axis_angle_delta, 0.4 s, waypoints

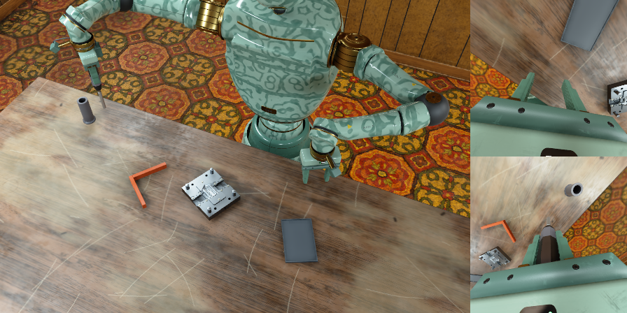R 438 -504 275, 0 1 -100, -65 -76 -1, 29. L 427 259 122, 0 -1 -100, 51 -86 1, 56. Base. Camera 1304 407 1279, -57 -27 -77, -41 91 -2

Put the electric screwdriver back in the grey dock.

right position: -1.5 -7.4 0.0; rotation: -0.14 -0.03 -0.99 4.2; gripper: 1.9
left position: 0.0 0.0 0.0
base: 0.0 0.0 0.0
